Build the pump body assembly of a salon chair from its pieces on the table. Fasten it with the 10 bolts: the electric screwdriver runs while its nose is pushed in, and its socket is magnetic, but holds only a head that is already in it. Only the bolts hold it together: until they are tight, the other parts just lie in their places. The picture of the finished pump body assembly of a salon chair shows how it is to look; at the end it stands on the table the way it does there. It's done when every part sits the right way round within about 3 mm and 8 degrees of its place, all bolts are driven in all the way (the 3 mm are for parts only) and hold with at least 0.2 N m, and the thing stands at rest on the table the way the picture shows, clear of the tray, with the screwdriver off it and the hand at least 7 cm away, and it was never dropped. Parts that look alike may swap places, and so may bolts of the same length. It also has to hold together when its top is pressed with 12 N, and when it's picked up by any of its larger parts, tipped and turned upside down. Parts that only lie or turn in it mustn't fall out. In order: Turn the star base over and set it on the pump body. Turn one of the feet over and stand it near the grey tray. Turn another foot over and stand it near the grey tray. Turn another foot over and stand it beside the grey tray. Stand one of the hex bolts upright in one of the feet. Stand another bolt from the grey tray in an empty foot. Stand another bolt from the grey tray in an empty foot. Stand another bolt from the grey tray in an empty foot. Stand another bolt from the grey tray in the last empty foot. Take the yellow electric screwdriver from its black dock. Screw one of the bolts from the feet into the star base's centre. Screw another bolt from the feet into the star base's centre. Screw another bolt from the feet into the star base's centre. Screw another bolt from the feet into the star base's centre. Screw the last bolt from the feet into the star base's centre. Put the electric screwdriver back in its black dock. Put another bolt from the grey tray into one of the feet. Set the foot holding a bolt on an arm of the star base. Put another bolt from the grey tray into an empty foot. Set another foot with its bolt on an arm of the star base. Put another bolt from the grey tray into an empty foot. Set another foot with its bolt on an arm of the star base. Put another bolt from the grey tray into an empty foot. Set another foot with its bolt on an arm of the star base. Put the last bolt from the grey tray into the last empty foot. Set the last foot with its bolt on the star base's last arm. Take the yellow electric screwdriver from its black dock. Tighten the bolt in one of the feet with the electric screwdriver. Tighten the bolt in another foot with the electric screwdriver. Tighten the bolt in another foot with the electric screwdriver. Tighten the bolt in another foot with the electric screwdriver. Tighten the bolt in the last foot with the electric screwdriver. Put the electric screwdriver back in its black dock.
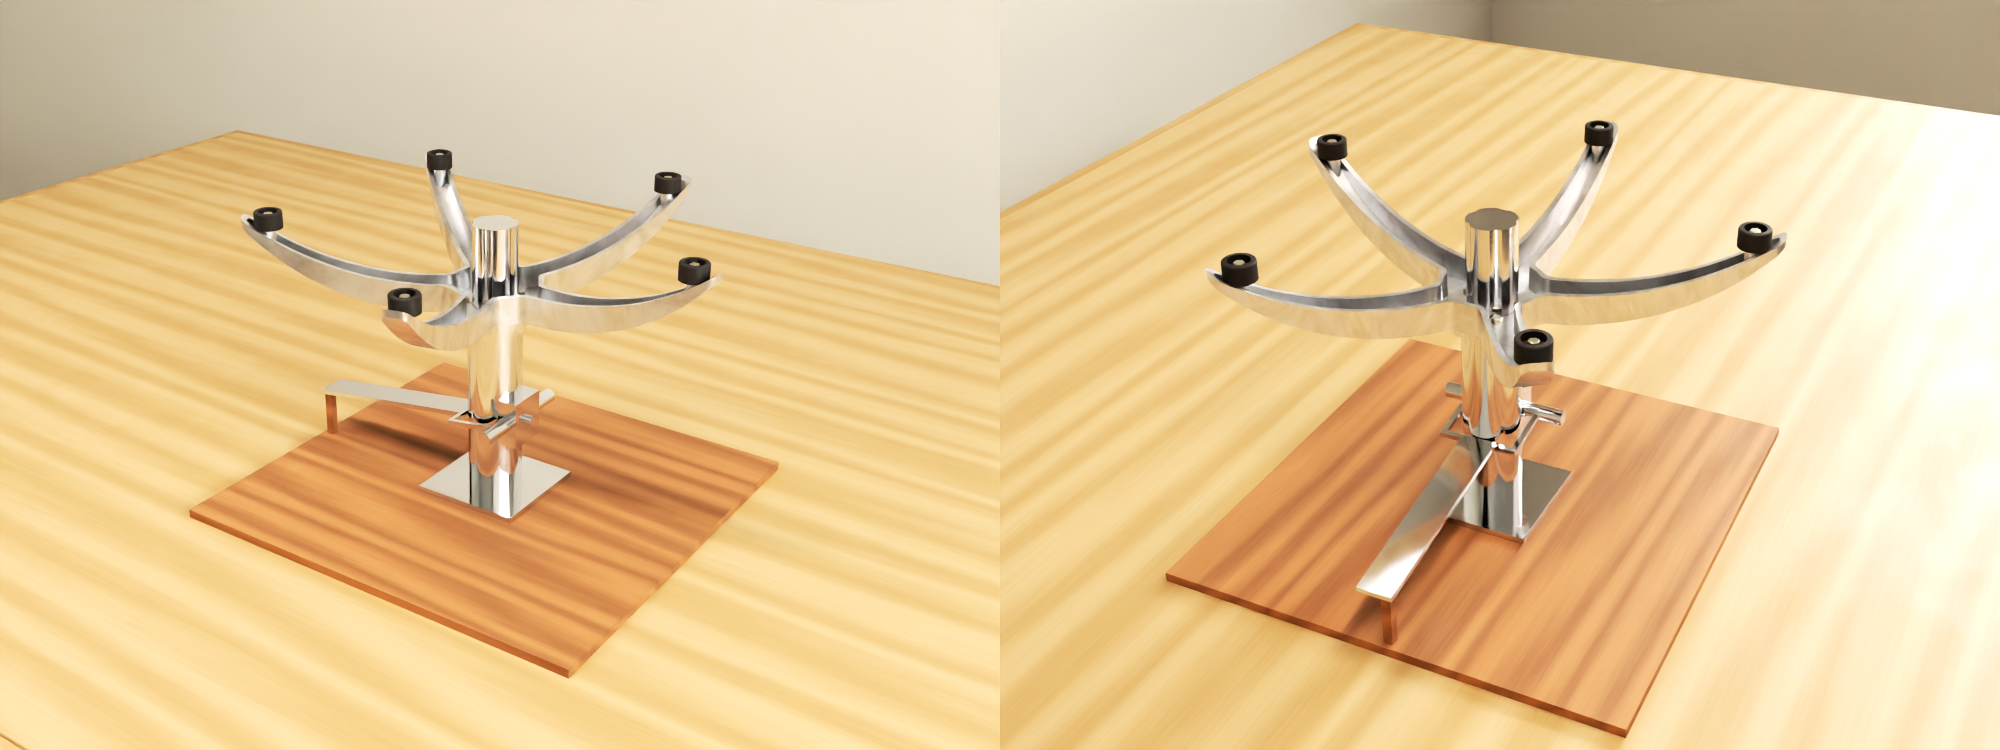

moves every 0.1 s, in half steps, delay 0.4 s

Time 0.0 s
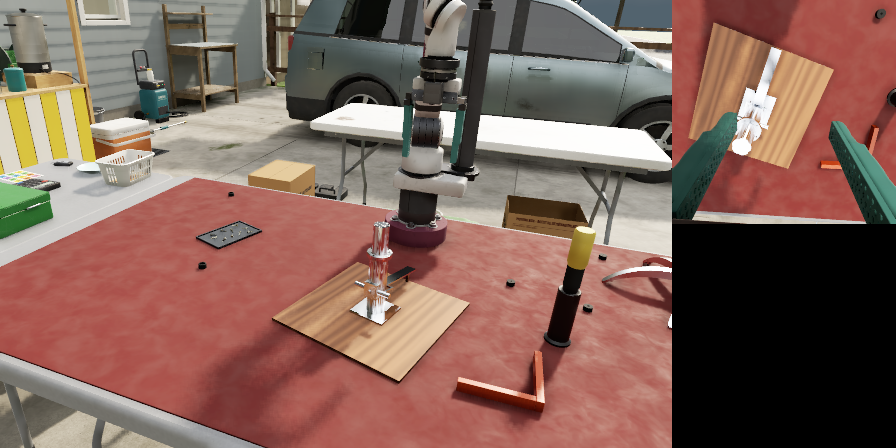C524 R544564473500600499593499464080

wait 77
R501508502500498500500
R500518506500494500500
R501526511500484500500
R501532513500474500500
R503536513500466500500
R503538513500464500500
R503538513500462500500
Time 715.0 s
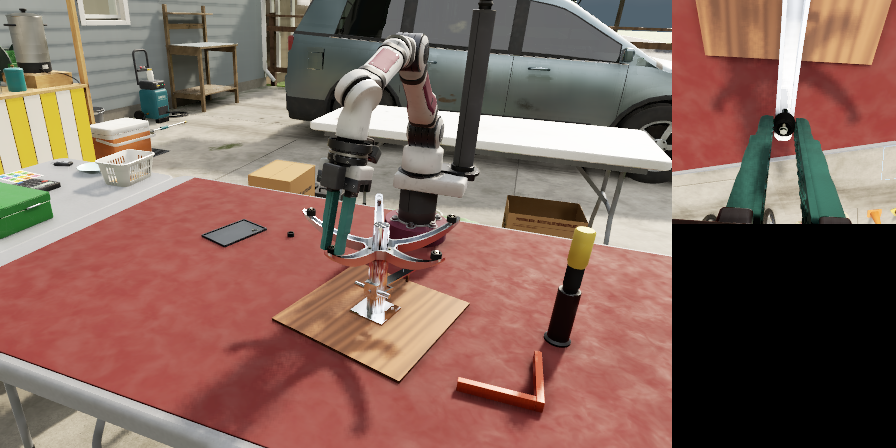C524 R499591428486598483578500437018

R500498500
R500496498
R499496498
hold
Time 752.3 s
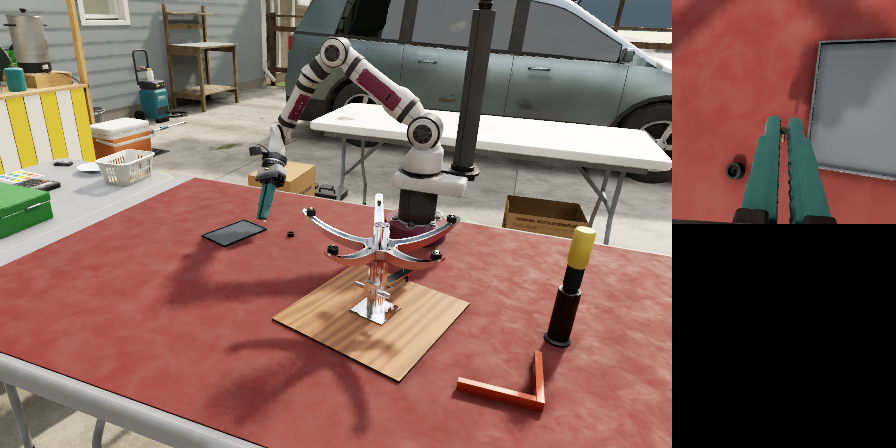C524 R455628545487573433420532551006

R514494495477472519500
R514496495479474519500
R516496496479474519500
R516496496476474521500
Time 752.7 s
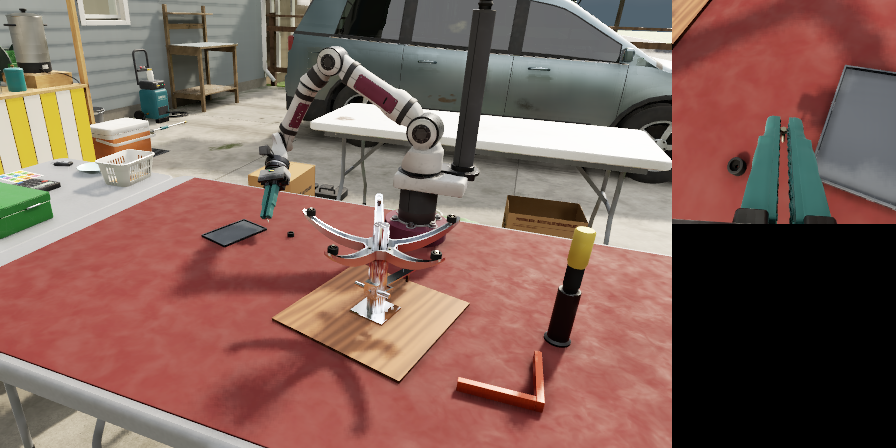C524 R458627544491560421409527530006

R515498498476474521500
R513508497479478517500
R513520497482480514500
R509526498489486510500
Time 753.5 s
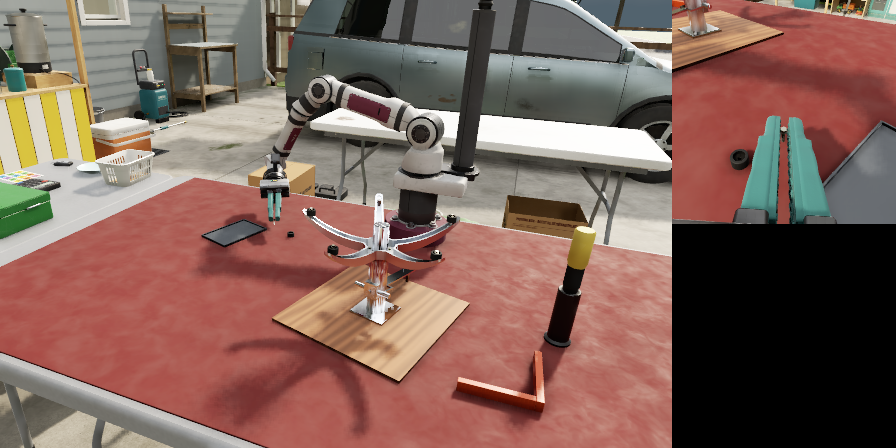C524 R464629543510534406400504491006

hold
R500500500
hold
hold
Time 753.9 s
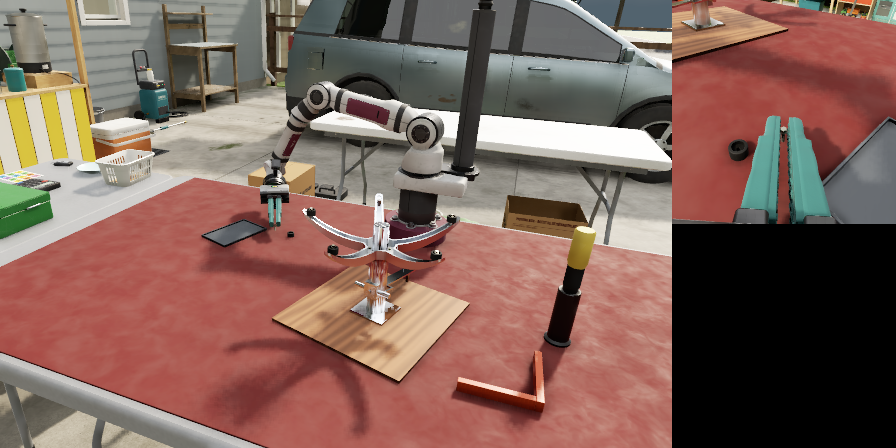C524 R464632543510533406401503490006

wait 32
R506500501
R516500504
R528500505
R537502507
R539502508
R533502506
R522504503
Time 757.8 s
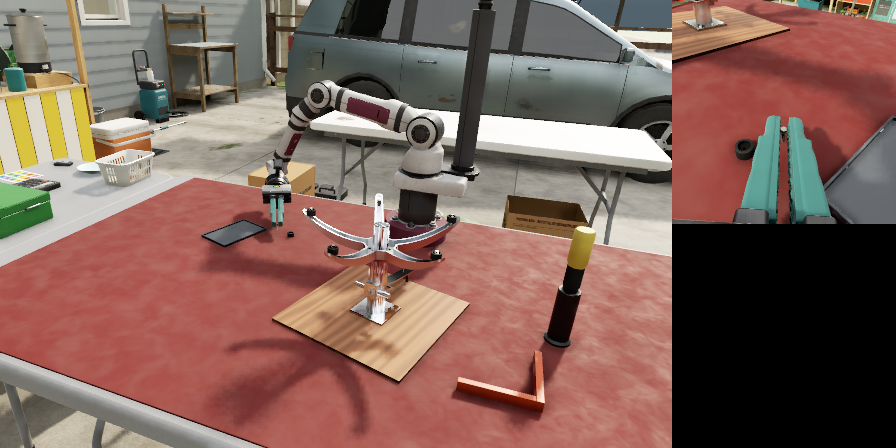C524 R466632544510533406400503491006

R512508503
R504510501
R502510500
hold
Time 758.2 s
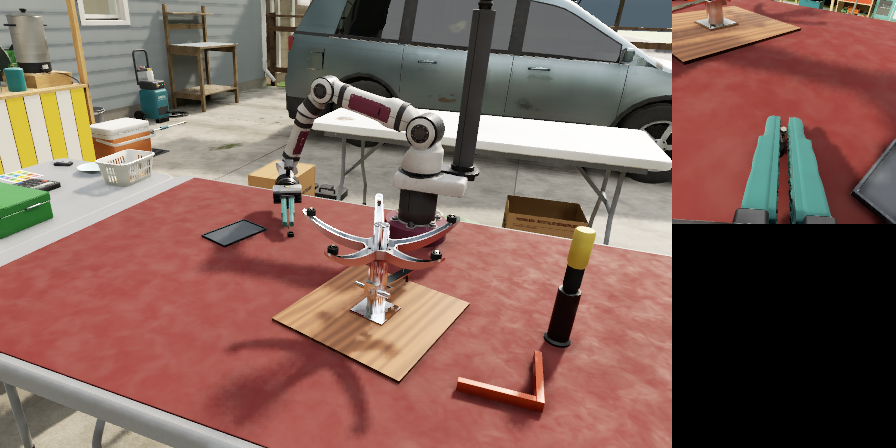C524 R473632545509533406400503491006

R500504500
R500504498
R501504496
R500504498
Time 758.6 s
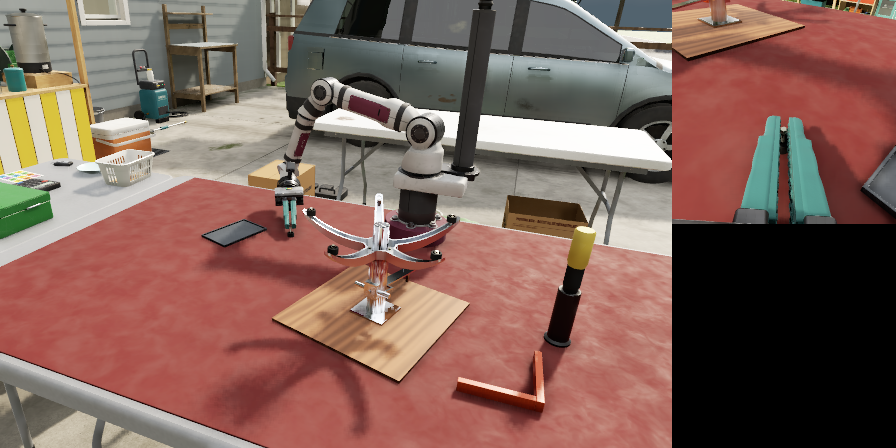C524 R474634545510533406401503491006

R500504498
hold
R500504498
hold
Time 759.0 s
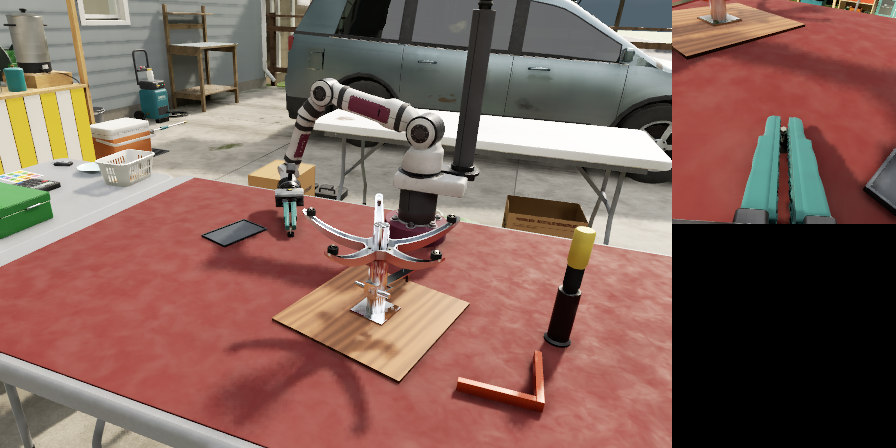C524 R474635545510533406400503491006

hold
hold
hold
hold
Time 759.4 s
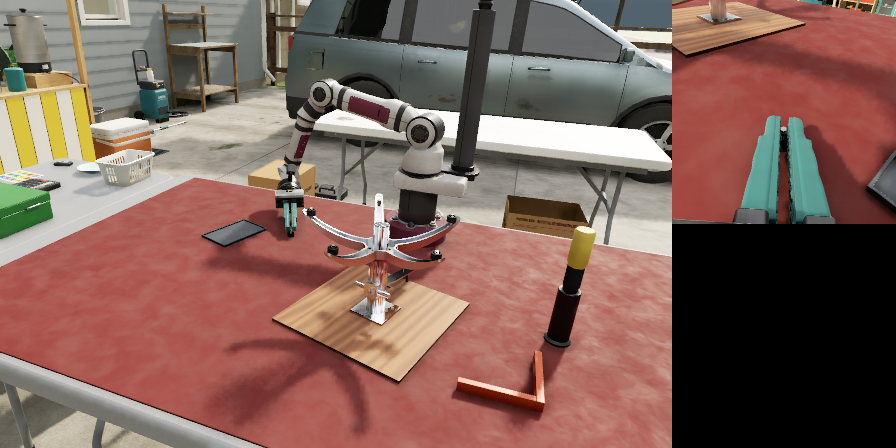C524 R474636545510533406401503491006

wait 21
R500502500500500500514
R500502500500500500507
hold
hold
hold
R500496500
R500492500
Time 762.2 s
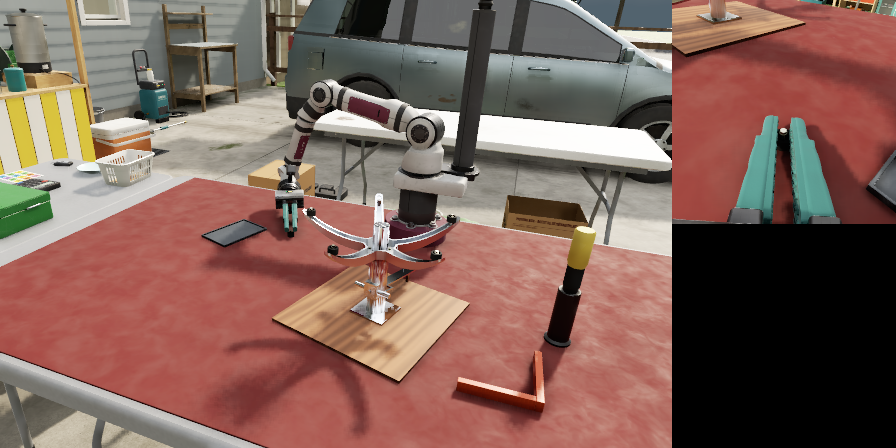C524 R474636545510533406401503491017

R500486500
R500480500500500500516
R500478500505492505500
R500482500512482511500
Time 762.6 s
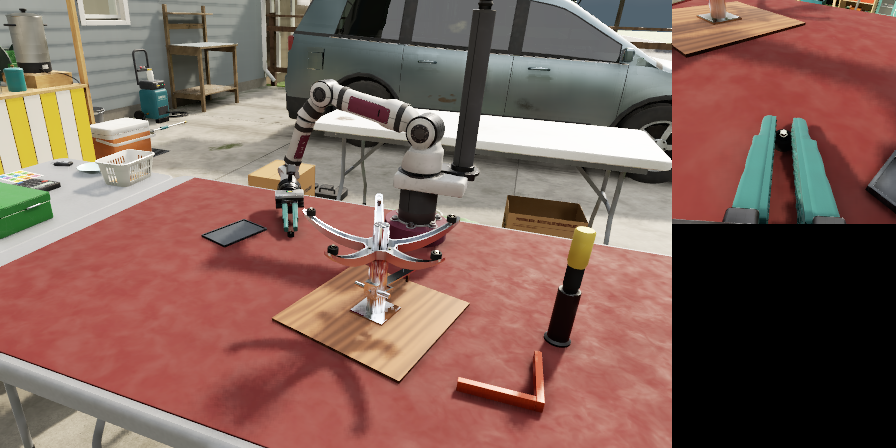C524 R474635545510533406400503491013

R500488500517476515500
R500490500519474515500
R500494500520472518500
R500494500520472518500
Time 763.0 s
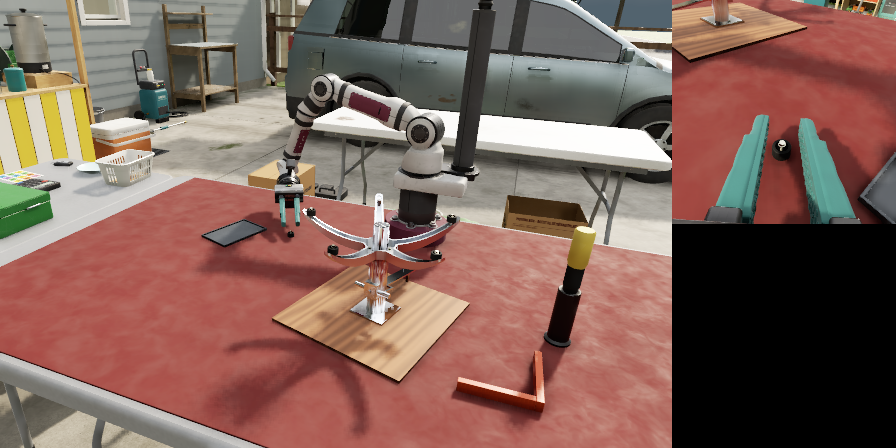C524 R474632545512536408401501487029

R500496502518472517500
R498498501518472517500
R498500501520474518500
R498502501520474518500
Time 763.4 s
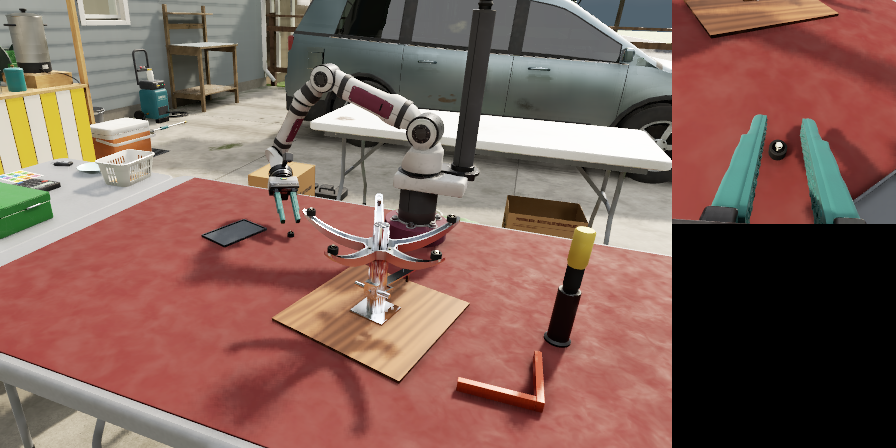C524 R474630545524551417405493468029

R498504501521472516500
R495504503521472516500
R495504503520472518500
R497504503520474518500
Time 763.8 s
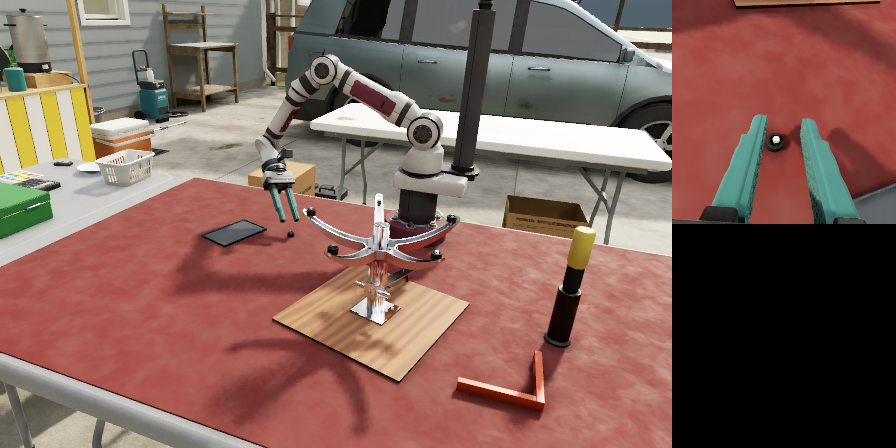C524 R473630545531565431415487450029

R498502501520474518500
R495502503520472518500
R495500503520472518500
R495500503520472518500
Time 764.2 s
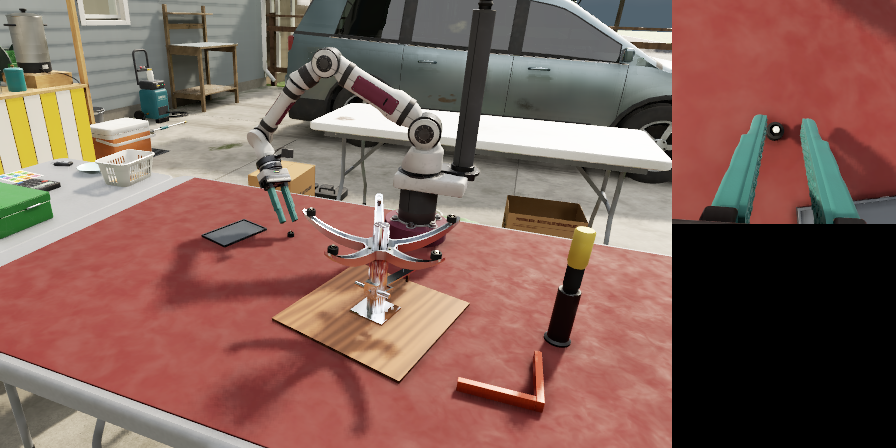C524 R472630546535578448428486432029

R497502503520472518500
R498504501520474518500
R498506500521474516500
R498508500519476515500
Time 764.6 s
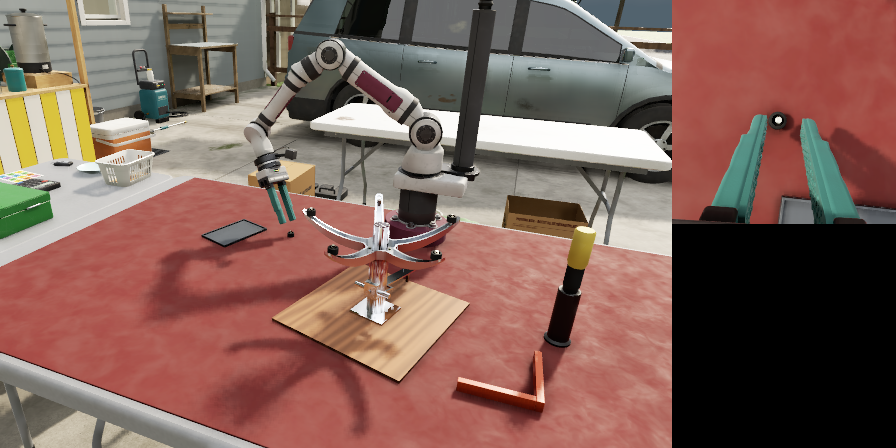C524 R471631547533588466445489417029

R500512502514482512500
R500516502
R500512500
hold
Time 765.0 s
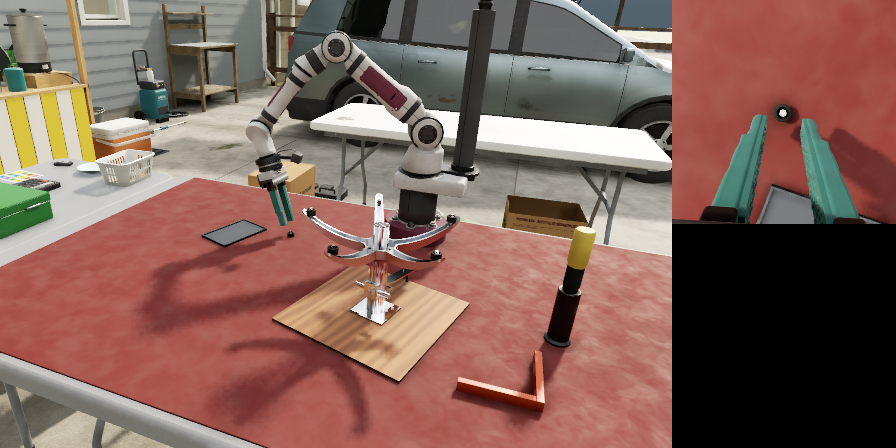C524 R470632547526595486462497407029

hold
hold
hold
hold
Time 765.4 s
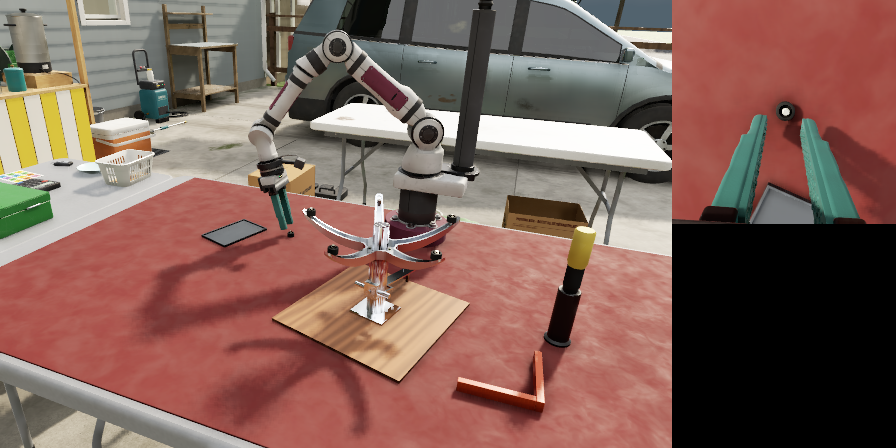C524 R470634547523597491468499405029

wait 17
R504502499
R511504497
R514508493
R512512495
R509516496
R505520497
R502518499
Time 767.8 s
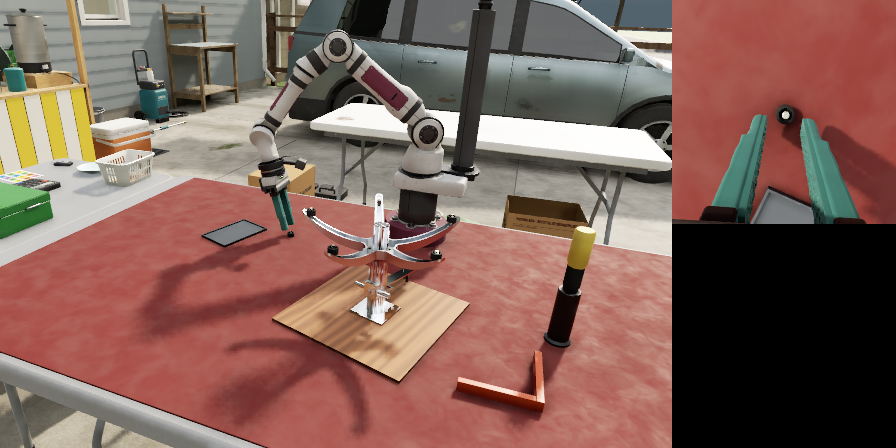C524 R471634547523597491468499405029

R500514500
R498508501
R500504500500500500480
R500500500
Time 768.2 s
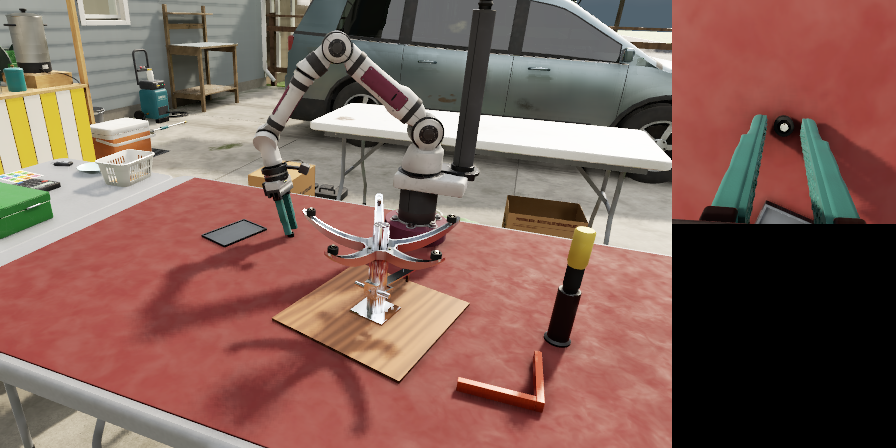C524 R473638546523597491468499405029

hold
hold
hold
hold
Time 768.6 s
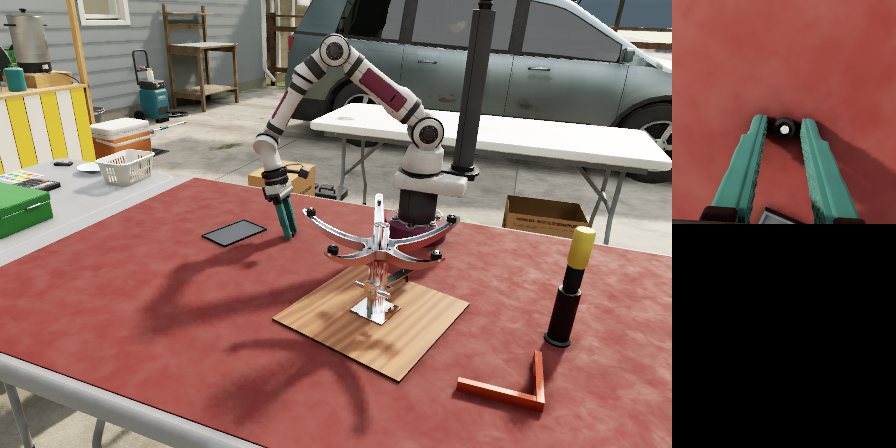C524 R473640546523597491468499405029

hold
hold
hold
hold
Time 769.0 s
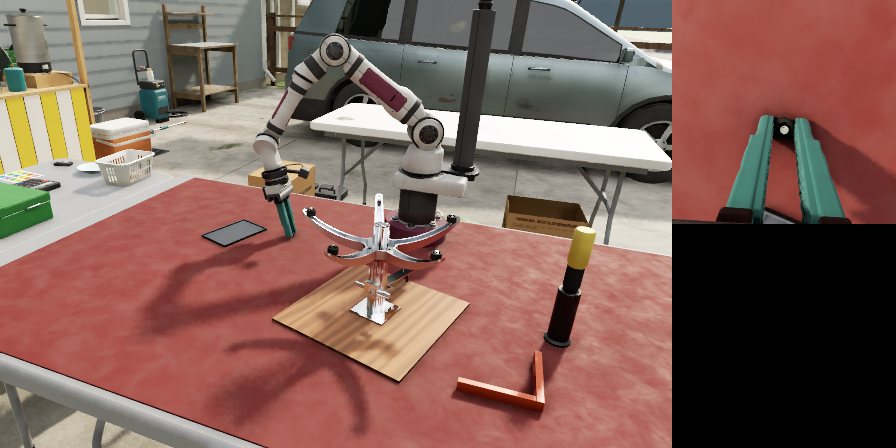C524 R473640546523597491468499405017

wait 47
R500492500
R500482500
R498470491
R493460480
R487454460500504500500
R480450439500510500500
R478450422500516498500
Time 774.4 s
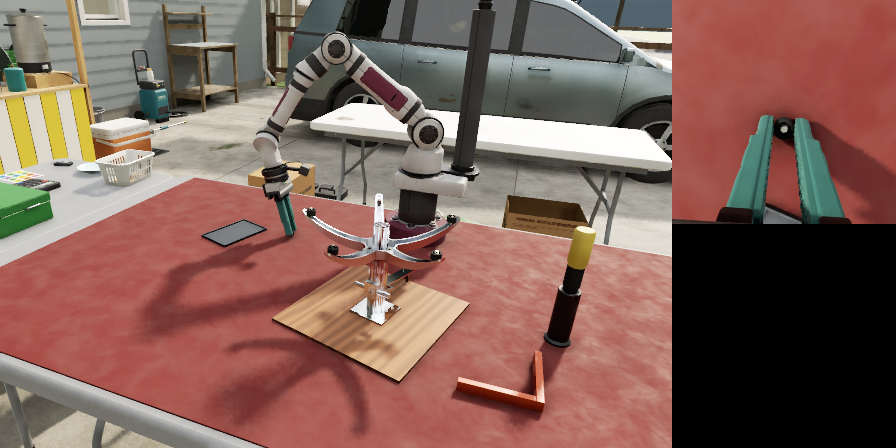C524 R473637546523597491468499405017

R481448411498522500500
R491448405498526500500
R504446404498528500500
R519444408496530499500
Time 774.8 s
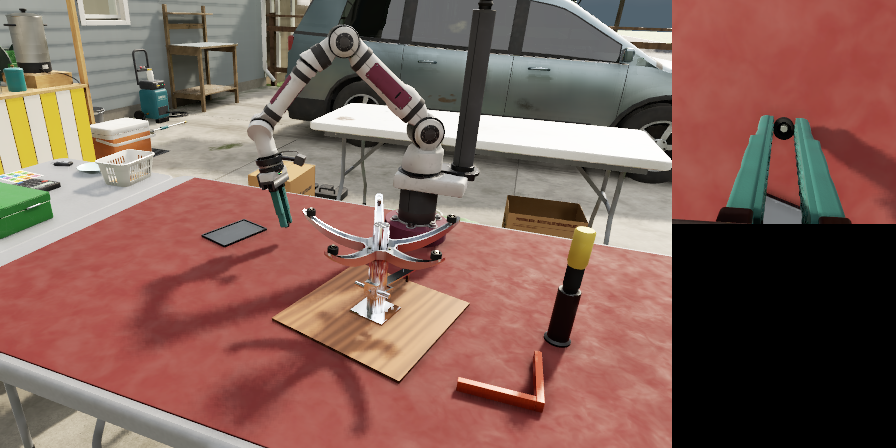C524 R471629538523597491465500406017

R532442413496530499500
R549444422498528500500
R560444426498528500500
R570444437499530498500
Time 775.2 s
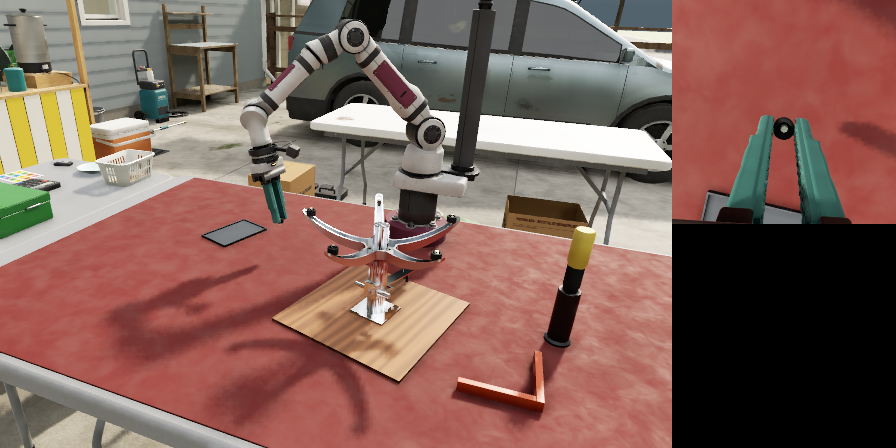C524 R470616517521597488448500415017

R577442447499530498500
R584444461499528498500
R589444473499528498500
R593448484499528498500
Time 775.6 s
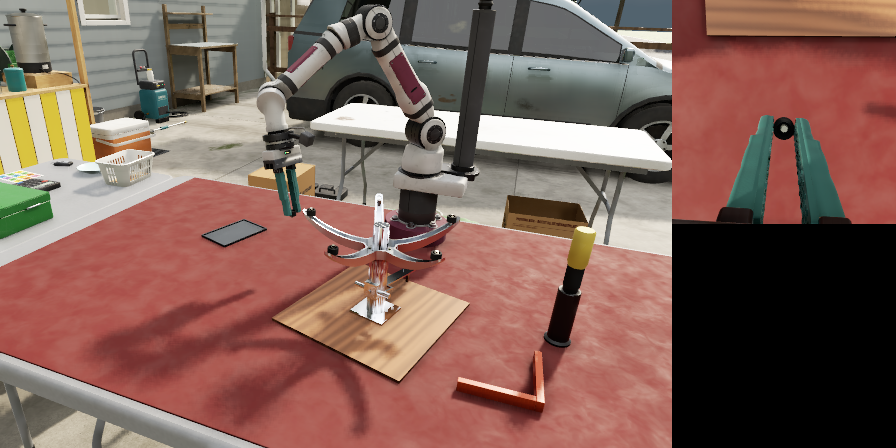C524 R480605502517597483431499427017

R594450495499528496500
R592454505499522496500
R588460510499518496500
R575470513500512498500
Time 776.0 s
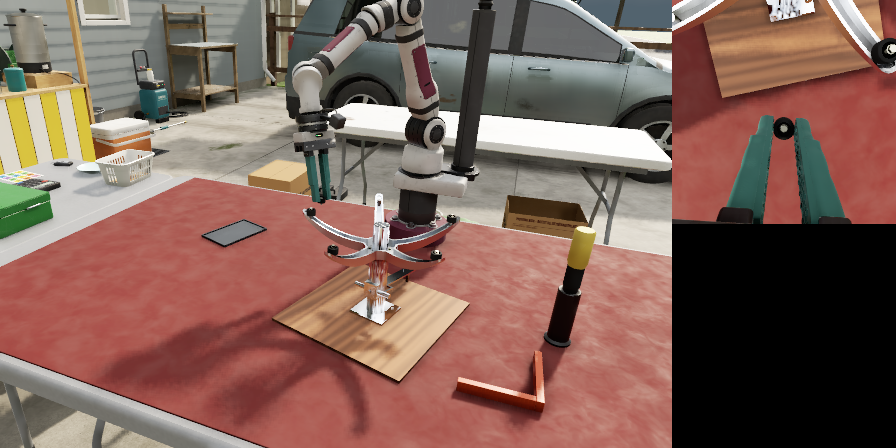C524 R497593494512597480418499443017

R559482511501506496500
R543496509501502496500
R529508507
R517516504
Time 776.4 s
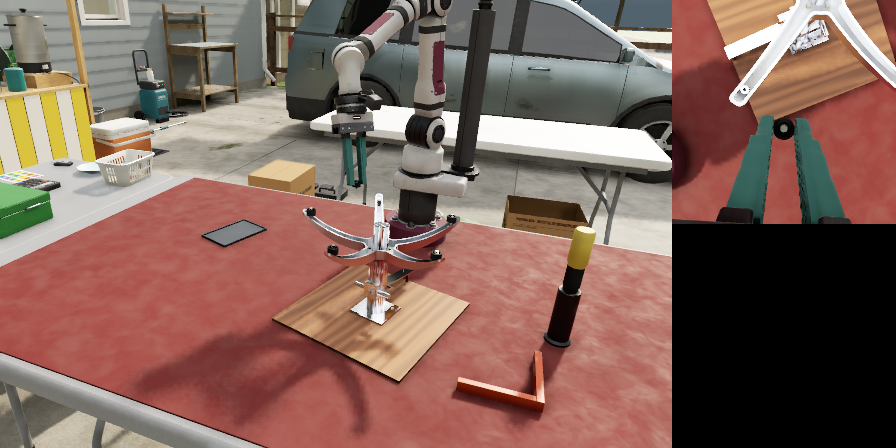C524 R516584495509597477410498456017

R508520502
R502516500
hold
hold
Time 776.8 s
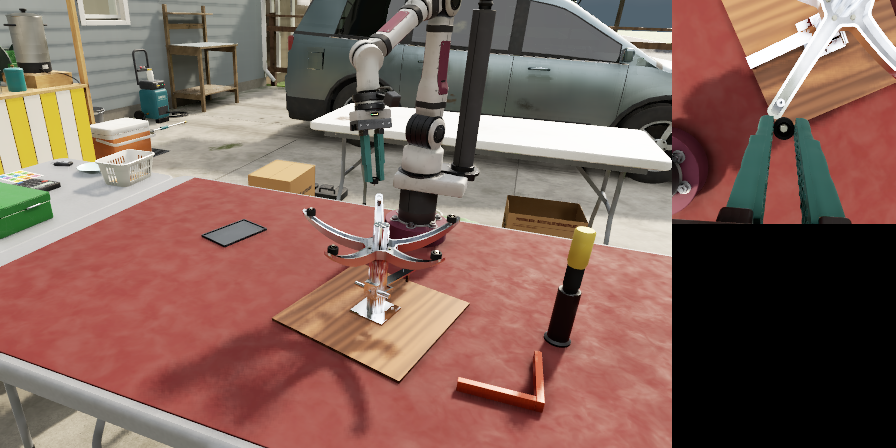C524 R524584497510597478409500458017

hold
hold
hold
hold
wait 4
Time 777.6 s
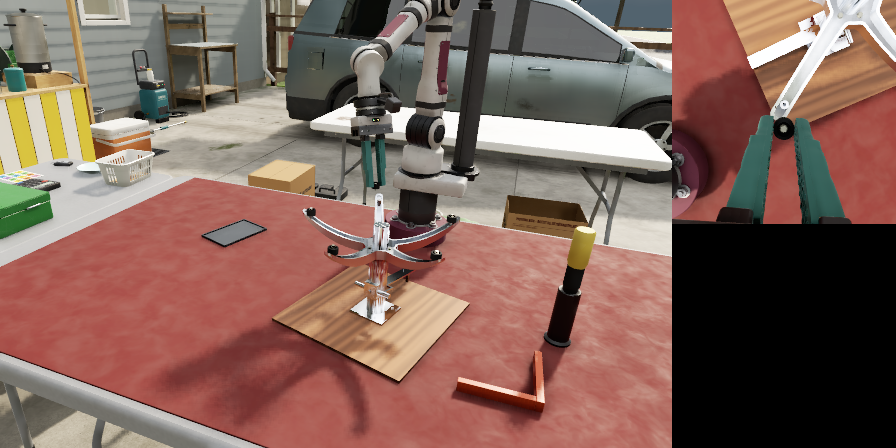C524 R524586497511597478409500458017

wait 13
R502500499
R506502491
R508504484
R509510480
R508514484
R504514491
R501512496
R500510500
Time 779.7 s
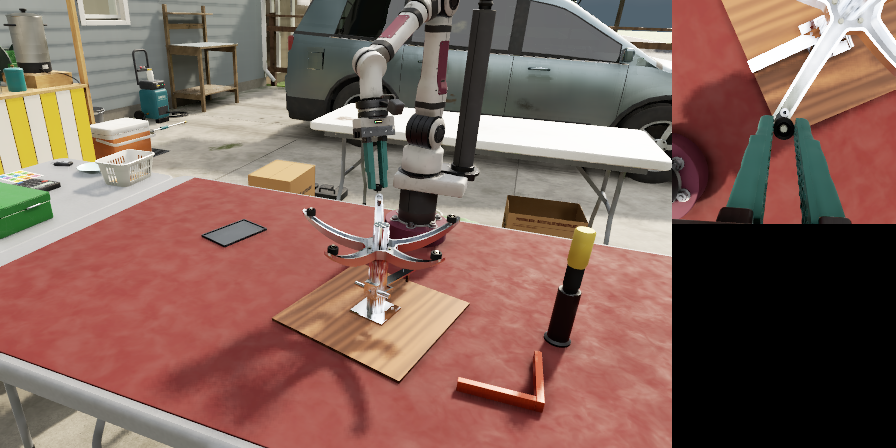C524 R525587495510597478409500458017

R500508500
R500506500
R500504498
R500502498
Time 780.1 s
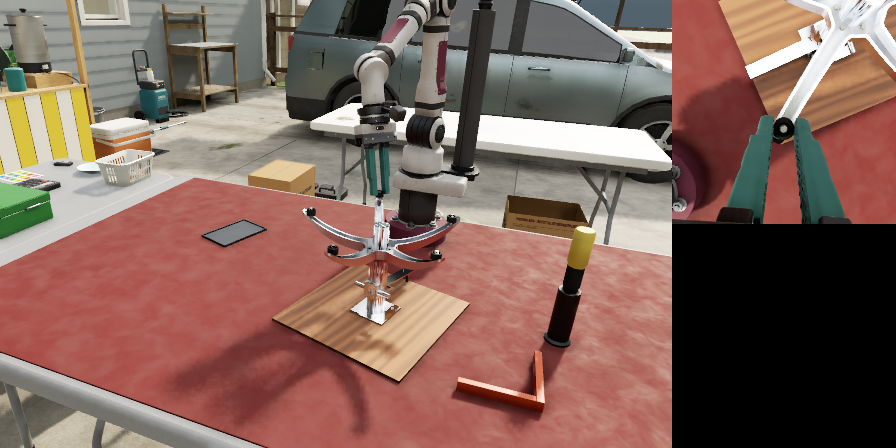C524 R526590493511597478409500458017

R499502496
hold
hold
R500500502
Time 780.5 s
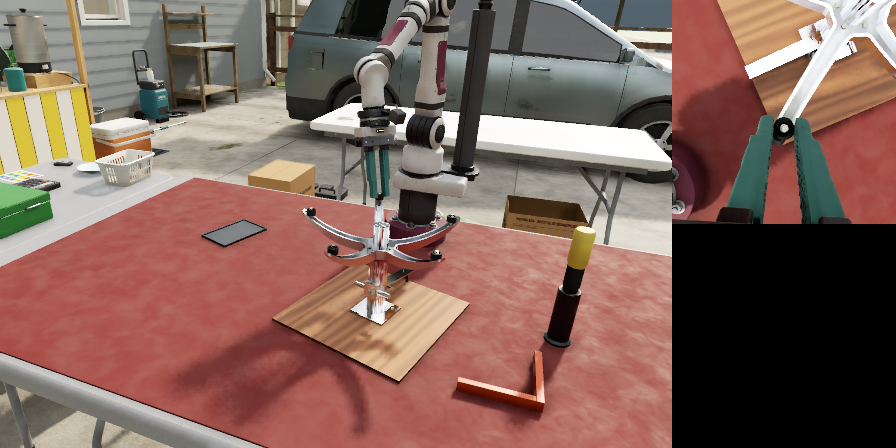C524 R526591493510597478409500458017

R501500504
hold
hold
R500502500
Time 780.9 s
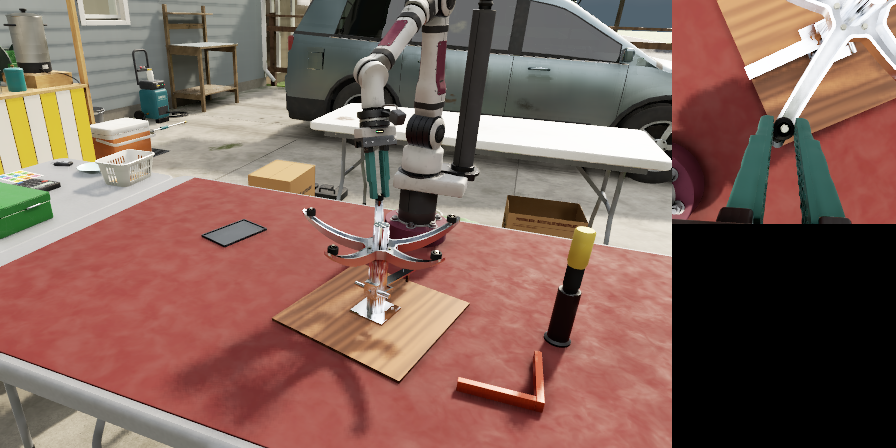C524 R526591492511597478409500458017

hold
R499504498
hold
R500504500
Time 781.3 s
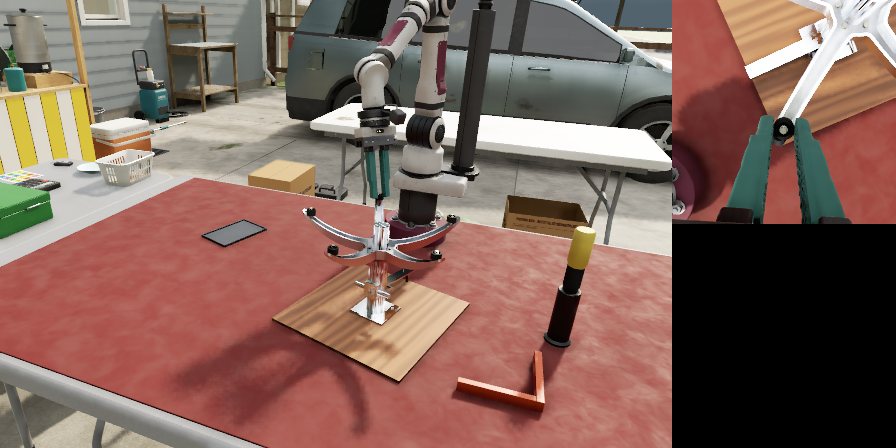C524 R526591493511597478409500458017

hold
hold
hold
hold
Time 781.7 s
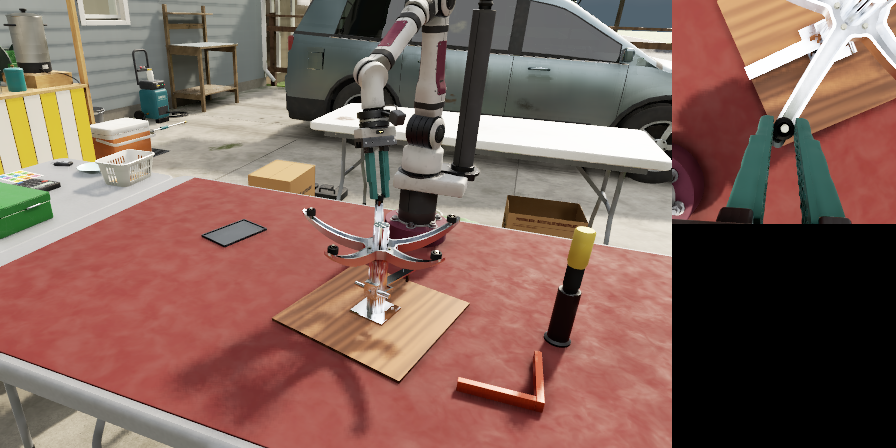C524 R526591492511597478409500458017

hold
hold
hold
hold
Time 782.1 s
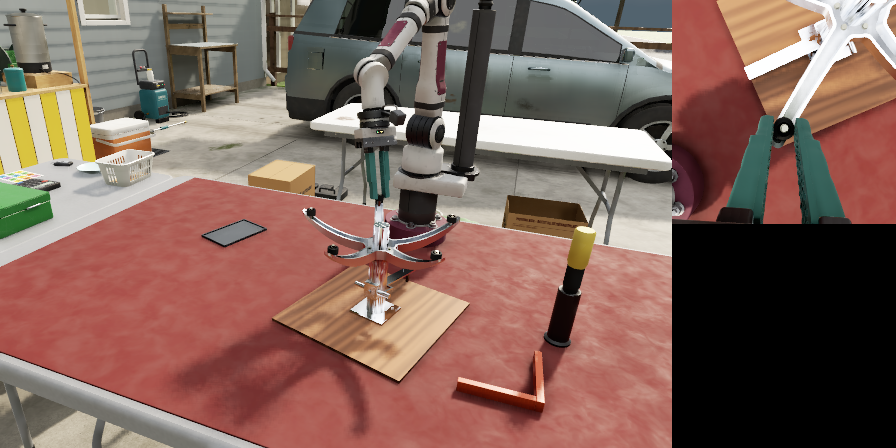C524 R526591492511597477409500458017

hold
hold
hold
hold
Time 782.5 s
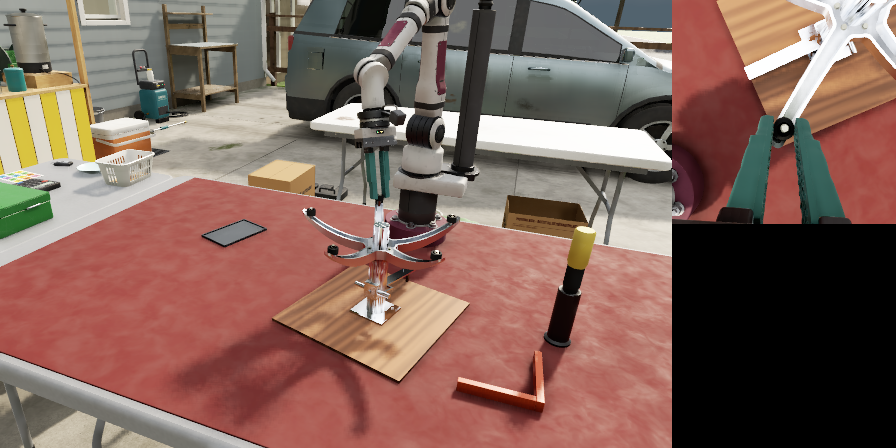C524 R526591492511597477409500458017

hold
R500502502
R500500502
R500496502
R500496500
R500498498
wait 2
R500502502
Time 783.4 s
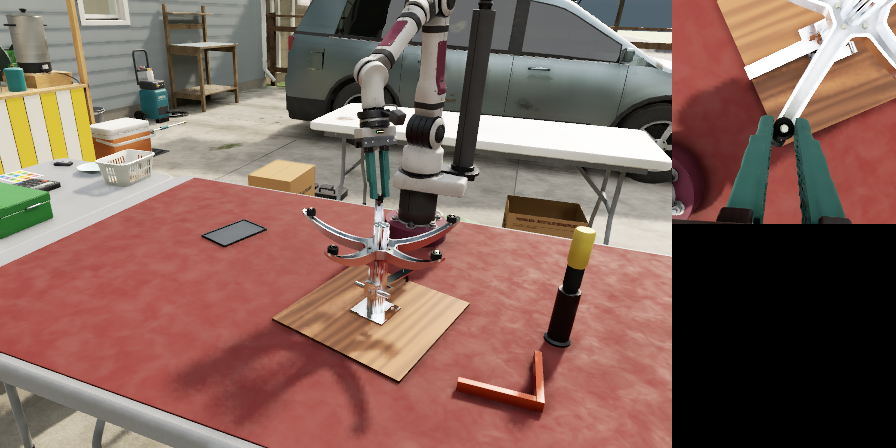C524 R526591493511597478409500458017

hold
R500502502
R500502500
hold
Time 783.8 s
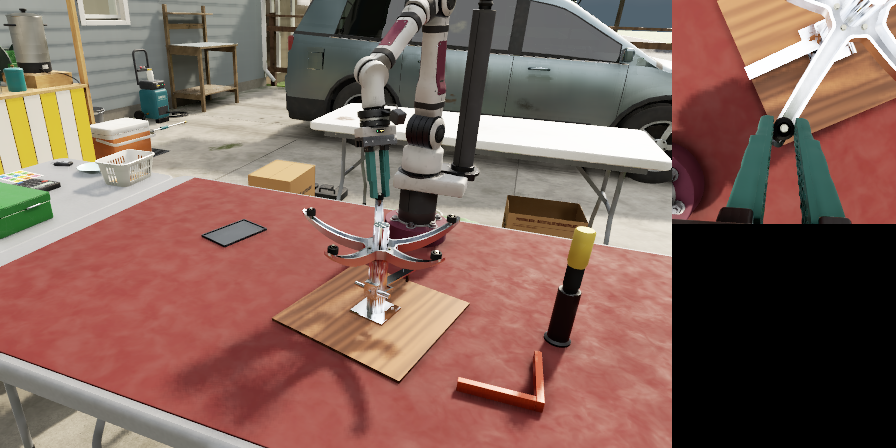C524 R526591492510597478409500458017

hold
hold
hold
hold
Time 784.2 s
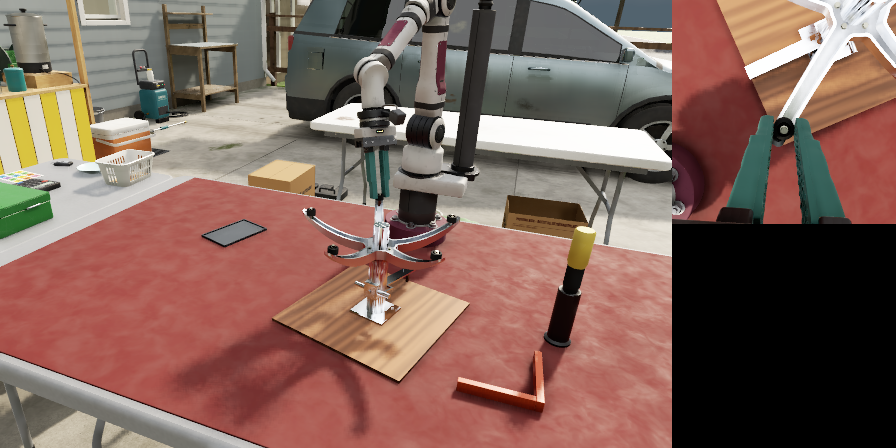C524 R526591493511597477409500458017

hold
hold
hold
hold
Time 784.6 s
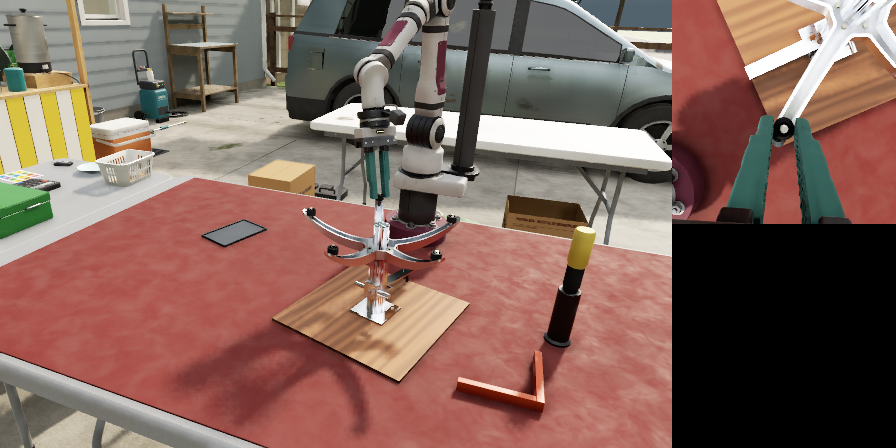C524 R526591493511597478409500458017

hold
hold
hold
hold
